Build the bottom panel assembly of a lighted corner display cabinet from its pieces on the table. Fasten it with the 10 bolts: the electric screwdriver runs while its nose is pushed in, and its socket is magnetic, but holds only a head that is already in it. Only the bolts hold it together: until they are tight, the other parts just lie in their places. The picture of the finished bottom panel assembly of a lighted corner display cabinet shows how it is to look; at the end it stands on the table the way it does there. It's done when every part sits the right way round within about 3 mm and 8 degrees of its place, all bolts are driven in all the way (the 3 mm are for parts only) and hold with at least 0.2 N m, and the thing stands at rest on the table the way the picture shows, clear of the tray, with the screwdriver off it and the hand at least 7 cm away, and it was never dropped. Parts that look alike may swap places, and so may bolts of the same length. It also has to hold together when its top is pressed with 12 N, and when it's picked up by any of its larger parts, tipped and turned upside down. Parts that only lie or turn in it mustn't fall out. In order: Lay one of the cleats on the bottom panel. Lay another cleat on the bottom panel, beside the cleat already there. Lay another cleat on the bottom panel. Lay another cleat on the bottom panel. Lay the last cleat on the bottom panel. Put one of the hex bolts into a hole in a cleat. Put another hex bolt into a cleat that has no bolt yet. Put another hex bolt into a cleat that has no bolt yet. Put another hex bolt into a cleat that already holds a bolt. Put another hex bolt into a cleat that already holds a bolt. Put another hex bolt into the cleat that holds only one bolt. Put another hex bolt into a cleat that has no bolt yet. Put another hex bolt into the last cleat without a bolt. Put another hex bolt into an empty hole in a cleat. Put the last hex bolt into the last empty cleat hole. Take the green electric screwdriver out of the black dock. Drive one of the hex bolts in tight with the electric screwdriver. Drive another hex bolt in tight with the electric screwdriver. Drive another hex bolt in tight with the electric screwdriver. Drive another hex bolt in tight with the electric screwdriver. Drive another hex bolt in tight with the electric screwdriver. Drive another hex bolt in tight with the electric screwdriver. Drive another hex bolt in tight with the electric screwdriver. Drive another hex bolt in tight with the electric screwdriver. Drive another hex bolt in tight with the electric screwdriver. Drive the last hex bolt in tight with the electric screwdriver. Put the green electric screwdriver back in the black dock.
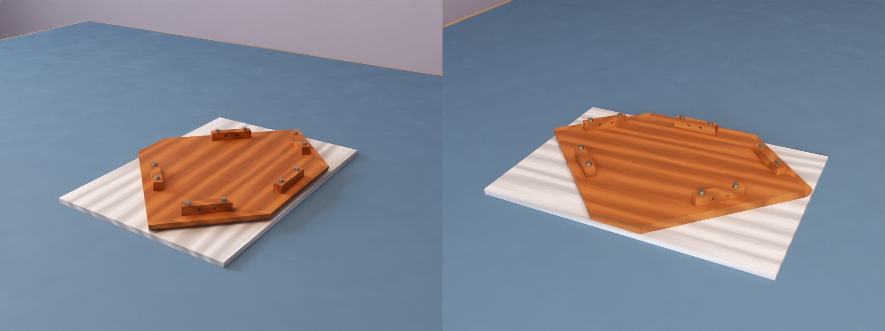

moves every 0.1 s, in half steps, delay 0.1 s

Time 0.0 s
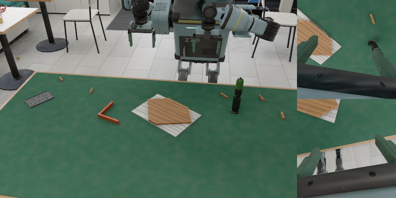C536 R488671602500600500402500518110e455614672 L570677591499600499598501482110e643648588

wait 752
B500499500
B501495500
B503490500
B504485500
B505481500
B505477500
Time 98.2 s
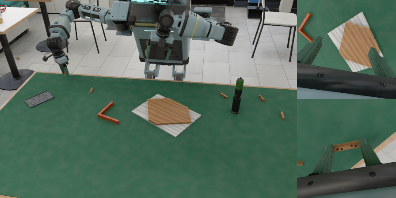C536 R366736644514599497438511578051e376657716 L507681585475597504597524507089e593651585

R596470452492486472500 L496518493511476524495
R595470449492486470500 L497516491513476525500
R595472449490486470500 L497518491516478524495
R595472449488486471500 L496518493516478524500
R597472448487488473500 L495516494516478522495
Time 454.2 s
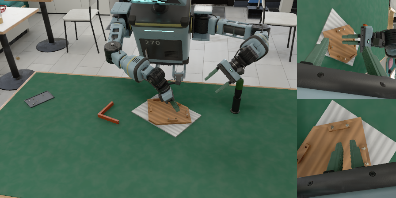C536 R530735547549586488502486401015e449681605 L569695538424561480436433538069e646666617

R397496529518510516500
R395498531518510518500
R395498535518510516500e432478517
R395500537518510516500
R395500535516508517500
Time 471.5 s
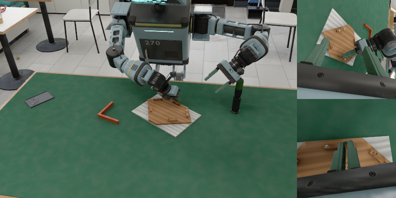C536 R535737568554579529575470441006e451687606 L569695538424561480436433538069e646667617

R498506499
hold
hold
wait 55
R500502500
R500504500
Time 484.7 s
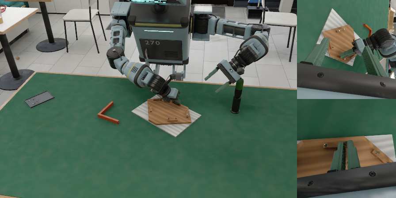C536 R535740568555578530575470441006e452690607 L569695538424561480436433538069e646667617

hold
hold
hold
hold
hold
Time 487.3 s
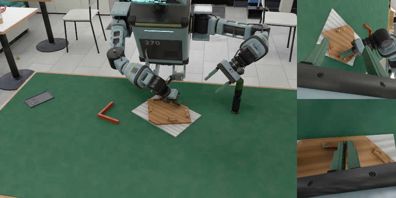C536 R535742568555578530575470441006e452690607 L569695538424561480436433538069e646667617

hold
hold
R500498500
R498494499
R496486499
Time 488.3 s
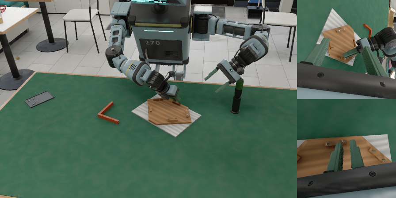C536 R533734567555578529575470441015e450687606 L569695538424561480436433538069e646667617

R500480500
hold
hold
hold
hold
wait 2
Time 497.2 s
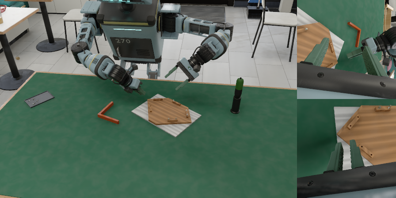C536 R487729575555578529575470441015e403684614 L522695547424561480436433538069e600666626

R474500503506508506500
R456498506511512512500
R441498507516516515500
R430498510519520518500
R421500512520522523500e448482507
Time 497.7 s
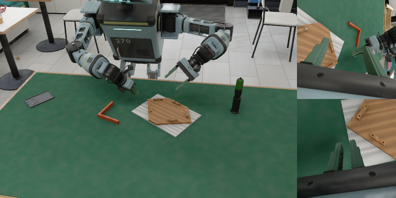C536 R476729577550580532570484431015e396683615 L522695547424561480436433538069e600666626

R417500512520522523500
R417498512518522522500
R419498513518522522500e450482512
R419498511518524524500
R418498508518524524500
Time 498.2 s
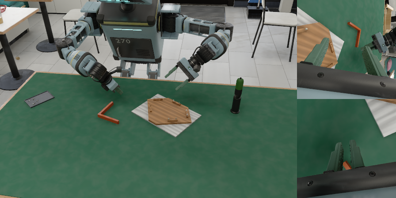C536 R453728580540584536554511416015e381678617 L522695547424561480436433538069e600666626

R418500508516524524500
R418500508516522524500e462480514
R418500508516522524500
R417500510515524526500
R417502510513524525500
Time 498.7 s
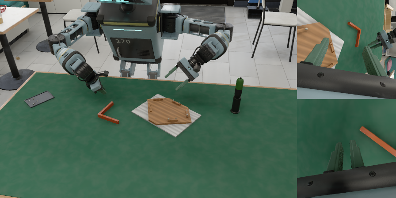C536 R433728582531586541531532410015e370674621 L522695547424561480436433538069e600667626

R419504511513524525500e469482518
R419504511513524527500
R420502509511524526500
R420506509511524526500
R419504511511524526500
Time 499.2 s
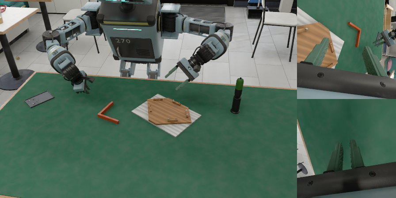C536 R410729585520587545500546411015e361670626 L522695547424561480436433538069e600666626

R419504511510524528500e476484516
R421504512508524528500 Le500500500
R421504513508524528500
R419504511506524527500
R419512513508524528500
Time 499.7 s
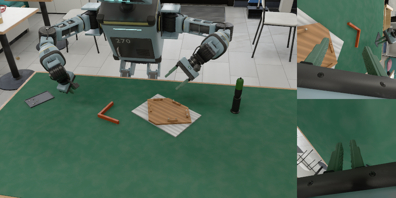C536 R388730588509586550467550420015e355667631 L522695547424561480436433538069e600666626

R419508511506524529500
R417508510506524529500
R419508511504524528500
R419510511504522528500
R420510509504522528500e494496506
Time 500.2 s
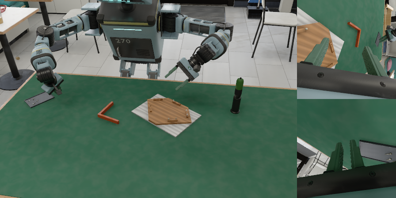C536 R364733592497584554435540435015e350667635 L522695547424561480436433538069e600666626

R420512509503522530500
R419510507501522530500
R419510507501522530500
R418512508501522532500
R420512509499522529500e505508497
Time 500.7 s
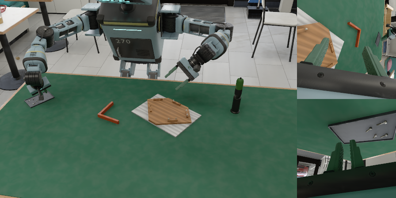C536 R341736594486580558414520453015e349668636 L522695547424561480436433538069e600666626

R428514509498520527500
R441520507499514523500
R459526504501510517500
R474524503499506510500
R489520503
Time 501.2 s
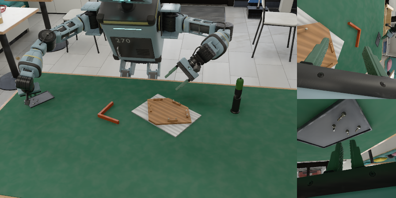C536 R325741596479577561406501466015e352673634 L522695547424561480436433538069e600666626

R498514501499500502500
R500506500
R500502500
hold
hold
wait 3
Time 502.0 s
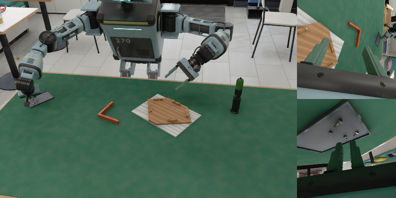C536 R324744597479577561406500467015e352675634 L522695547424561480436433538069e600666626

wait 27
R500502500
R500506500
R501510498
R501512498
R500512500
R500510500
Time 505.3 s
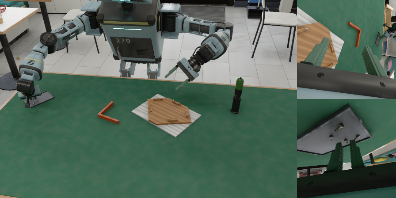C536 R324746596479577561406500467015e353676633 L522695547424561480436433538069e600666626

R500508500
hold
hold
R500502500500500500485
hold
hold
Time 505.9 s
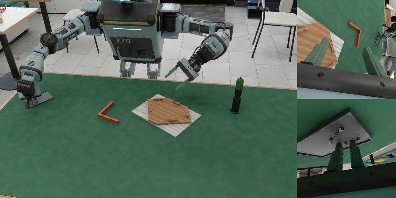C536 R324747597479577561406500467010e353678633 L522695547424561480436433538069e600666626

hold
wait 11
R500500500
R500496500
R502488501
R511478499499498496500
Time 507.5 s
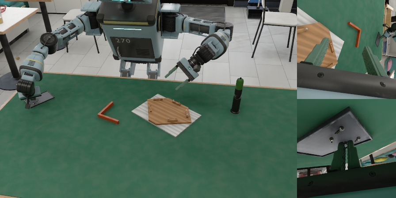C536 R324747596478577561406500467006e353677633 L522695547424561480436433538069e600666626

R523472494498496493500
R547472491496496486500e487468509
R571476488495494482500
R588482485494490477500
R601486485492488472500
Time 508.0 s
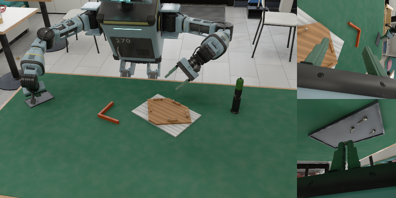C536 R337740594484581557408509462006e350671636 L522695547424561480436433538069e600666626

R605488486490488470500e494486505
R605488484490488470500
R604490481490488472500
R604492481490486472500e509498492
R606490480490486472500
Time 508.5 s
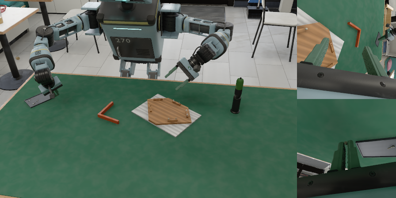C536 R365737590500588548419528449006e349668636 L522695547424561480436433538069e600665626

R607488478487486473500
R606492480487486473500e515502486
R606494482485486473500
R606494482485486474500
R607492478485486474500e525506480
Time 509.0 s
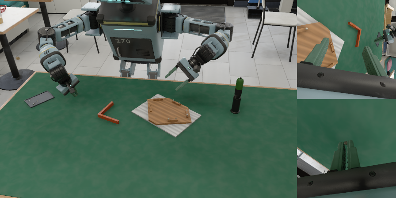C536 R395734584517591538436539434006e353668632 L522695547424561480436433538069e600666626

R607496478485486474500
R606498480484486476500
R608496483482486476500e531514480
R610494483482486476500
R608498483482486476500
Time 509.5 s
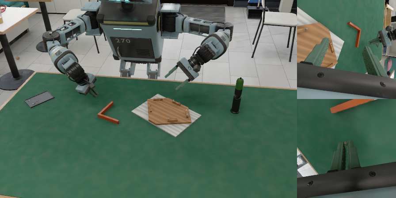C536 R424732579533590528455541421006e361672627 L522695547424561480436433538069e600666626

R606502480482486478500e538518478
R605500478480488477500
R606500480480488477500
R606498480477486478500e550516482
R608500483477486478500
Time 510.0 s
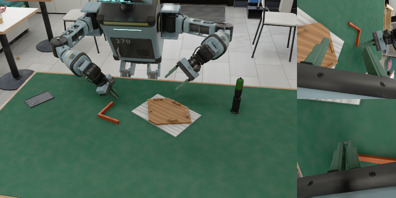C536 R454732574549585517474533409006e373677620 L522695547424561480436433538069e600666626

R608500483477488478500
R606504482477488480500e557524486
R604504481477490480500
R600506482478490483500
R584510484481492486500e558522495
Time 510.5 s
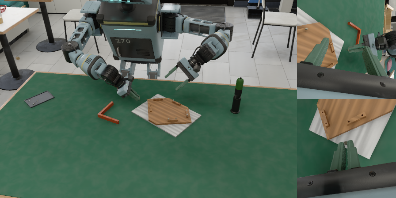C536 R480733569562578508489518402006e389683616 L522695547424562480436433538069e600666626

R562516488485494489500
R536522492490496493500
R518522497
R505518497
R502512501500500500500
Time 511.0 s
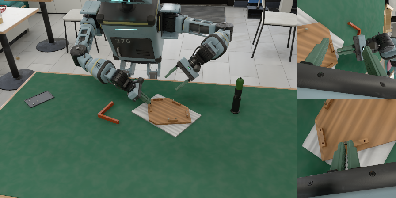C536 R496738567568573502496507400006e400689616 L522695547424562480436433538069e600666626

R500506500
hold
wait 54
R498502499
R499504498
R501506498
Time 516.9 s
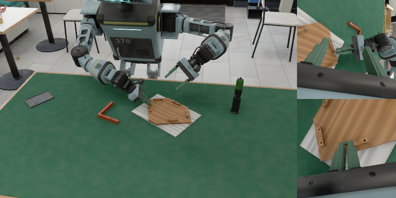C536 R495739566568573502496507400006e401690616 L522695547424561480436433538069e600666626

R502506501
R500506500
R498504499
hold
hold
hold
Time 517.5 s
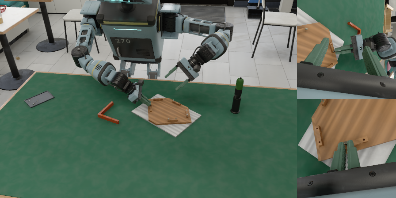C536 R495740566568573502496507400006e401691616 L522695547424561480436433538069e600666626

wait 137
R500502500
R500508500
R500512500
R501510498
R501508498500500500514
R500504500500500500509
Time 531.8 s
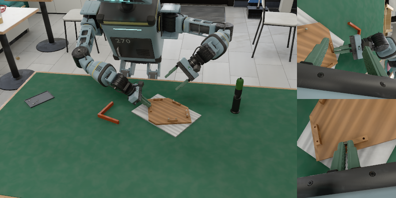C536 R496742566568573502496507400006e402692616 L522695547424561480436433538069e600666626

hold
hold
R500498500
R498492499
R491482501e487484496
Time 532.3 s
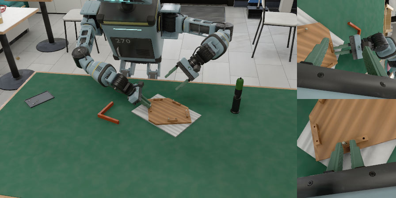C536 R495743566568573502496507400015e402692616 L522695547424561480436433538069e600666626

R479472502504502501500
R463470503507504504500
R445474508512506510500
R425480513519508514500
R407488516522510517500e442470505
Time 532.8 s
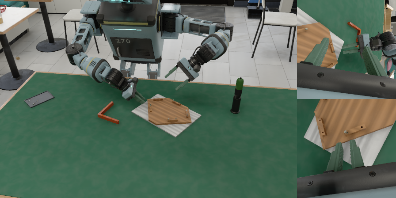C536 R485736568564576505491513401015e394687616 L522695547424561480436433538069e600666626

R397492517524512518500
R393492515525514520500
R393494515525514520500e448470513
R394496518525514522500
R394498518525514522500
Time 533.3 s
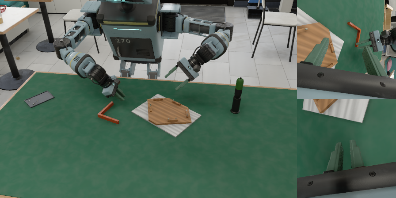C536 R460733571553584514477530408015e378679619 L522695547424561480436433538069e600666626

R392500519523514522500
R392500519522516523500e457476518
R392498517522516525500
R394498518520514525500
R394500518520514525500e467480519
